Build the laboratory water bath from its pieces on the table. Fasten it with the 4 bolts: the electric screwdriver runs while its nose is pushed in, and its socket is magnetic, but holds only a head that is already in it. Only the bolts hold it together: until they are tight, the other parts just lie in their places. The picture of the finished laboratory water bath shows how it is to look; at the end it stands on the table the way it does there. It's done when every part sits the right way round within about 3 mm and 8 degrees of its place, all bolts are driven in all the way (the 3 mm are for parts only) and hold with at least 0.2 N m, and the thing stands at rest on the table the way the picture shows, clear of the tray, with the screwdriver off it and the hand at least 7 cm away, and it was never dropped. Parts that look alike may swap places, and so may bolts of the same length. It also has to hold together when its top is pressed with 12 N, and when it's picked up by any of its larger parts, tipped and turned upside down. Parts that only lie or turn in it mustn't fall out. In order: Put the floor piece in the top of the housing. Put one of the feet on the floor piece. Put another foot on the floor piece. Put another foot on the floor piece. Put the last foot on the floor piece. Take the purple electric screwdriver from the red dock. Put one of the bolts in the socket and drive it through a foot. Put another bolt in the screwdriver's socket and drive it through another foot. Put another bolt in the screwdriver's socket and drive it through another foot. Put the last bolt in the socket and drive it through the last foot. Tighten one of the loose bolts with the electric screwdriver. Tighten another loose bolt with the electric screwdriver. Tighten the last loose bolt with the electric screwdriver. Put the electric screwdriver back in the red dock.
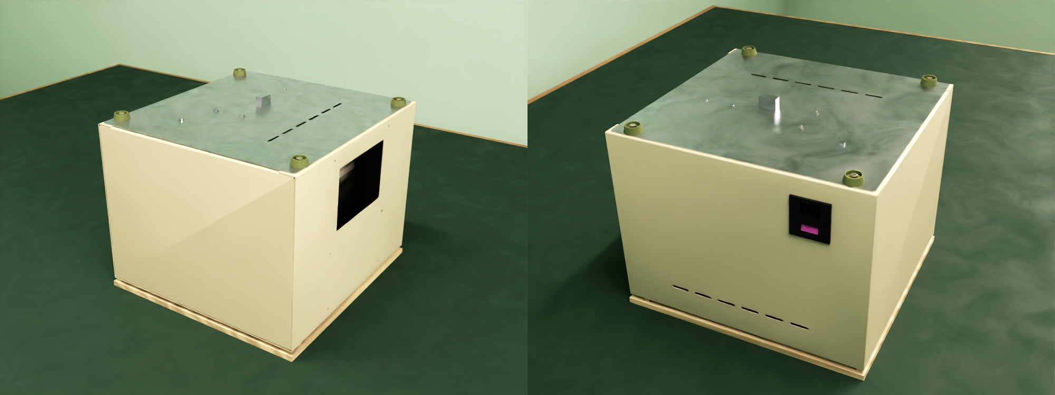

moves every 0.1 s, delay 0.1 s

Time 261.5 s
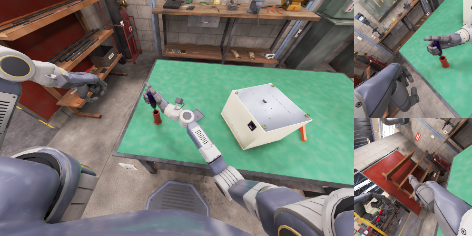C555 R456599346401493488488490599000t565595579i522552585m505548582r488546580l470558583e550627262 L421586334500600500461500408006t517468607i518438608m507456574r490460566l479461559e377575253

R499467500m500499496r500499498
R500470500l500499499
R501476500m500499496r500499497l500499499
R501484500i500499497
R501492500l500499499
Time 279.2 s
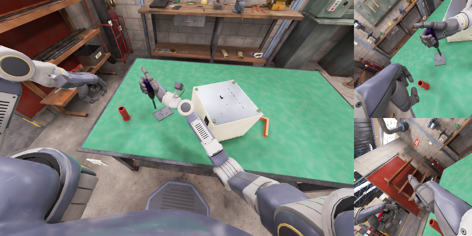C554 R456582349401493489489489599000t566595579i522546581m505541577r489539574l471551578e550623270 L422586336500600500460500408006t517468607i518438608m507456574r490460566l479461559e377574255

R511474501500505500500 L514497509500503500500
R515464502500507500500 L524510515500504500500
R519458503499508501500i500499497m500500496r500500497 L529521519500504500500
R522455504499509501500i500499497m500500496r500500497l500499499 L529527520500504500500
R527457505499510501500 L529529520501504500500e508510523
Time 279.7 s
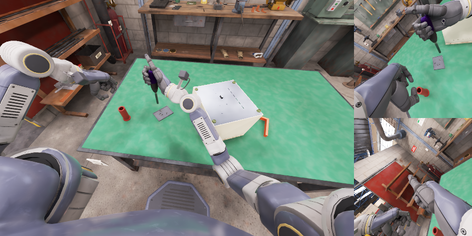C554 R463567350400491499500490600000t566595580i522545580m505540575r489538573l471551578e549622273 L431589343500600500455500411006t517468607i518438608m507456574r490460566l479461559e378574265

R533463507499510501500i500499497m500500496r500500497 L529529521501504500500
R539471509499510502500 L530529522501504500500
R544477511500511502500m500500496r500500497 L531528523501505500500
R546486511500510501500i500499497 L530527522501505500500
R548493511499509501500m500500496r500500497l500499499 L529527521500504500500e516508524
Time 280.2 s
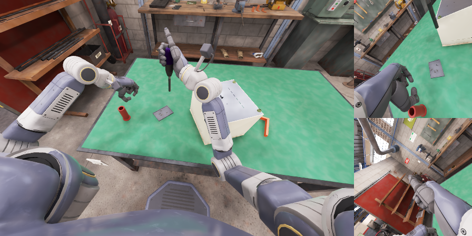C554 R481549356402488518519492598000t565595580i522544579m505539574r489537572l471550577e548619277 L447605355500600500448500415006t517468607i518438608m507456574r490460566l479461559e384580278

R548501511499509501500 L530528520500504500500
R549505512500509501500i500499497m500500496r500500497 L531529520501504500500
R549508512500509501500r500500497 L529529519501504500500
R549509512499509502500m500500496r500500497 L526528518501504500500
R543511510499509501500r500500497 L521526514501503500500e516508515
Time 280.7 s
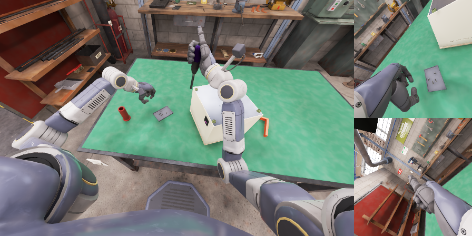C554 R508550364407486535536494593000t565595580i522543578m505538572r489536571l470549577e554621273 L463622367500600499441499419006t517468607i518438608m507456574r490460566l479461559e394586291

R536511509500507501500i500499497 L515523510501502500500
R526509506500505501500m500501496r500500497 L509518506
R517507504500504500500 L504514502501501500500
R509504502r500500497 L501508500
R503501500500501500500 L500502500
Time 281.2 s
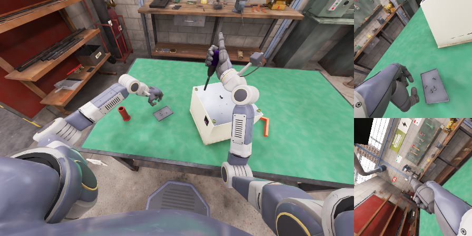C554 R525556369413484546548496588000t565595580i522543577m505537572r489535570l470549577e557623269 L470634372500600500438500422006t517468607i518438608m507456574r490460566l479461559e400590295

R500499499m500501496r500500497
hold
Ri500499497r500500496 L500499498
hold
Rm500501496l501499499
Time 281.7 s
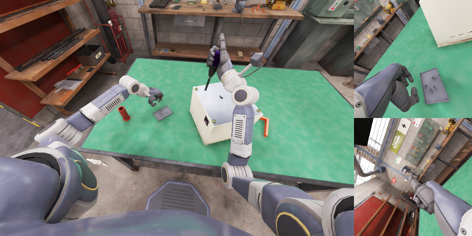C554 R526556369413484547548496587000t565595580i521543577m505537572r489535570l470549577e557624269 L470635372500600500438500422006t517468607i518438608m507456574r490460566l479461559e400590295

hold
hold
Ri500499497m500501496l500499499
hold
hold
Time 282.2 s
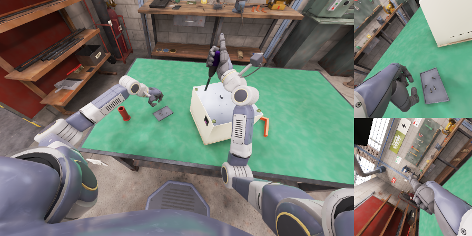C554 R526556369413484547548496587000t565595580i521542577m505536571r489534569l471548576e557624269 L470635372500600500438500422006t517468607i518438608m507456574r490460566l479461559e400590295

Rm500501496l500499499
Ri500499497
hold
Rm500501496l500499499
Rr500501496
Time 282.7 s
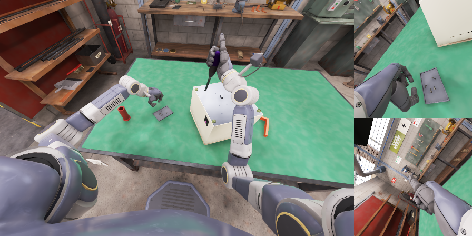C554 R526556369413484547548496587000t565595580i521541576m505536571r489534569l471547576e557624269 L470635372500600500438500422006t517468607i518438608m507456574r490460566l479461559e400590295

hold
Ri500499497m500501495
Rr500501496
Rl500499499
Ri500500496
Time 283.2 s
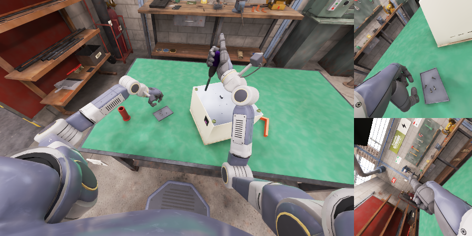C554 R526556369413484547548496587000t565595580i521541576m505535570r489533568l471547576e557624269 L470635372500600500438500422006t517468607i518438608m507456574r490460566l479461559e400590295

Rr500501496
Rl500499498
hold
hold
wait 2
Rr500501496
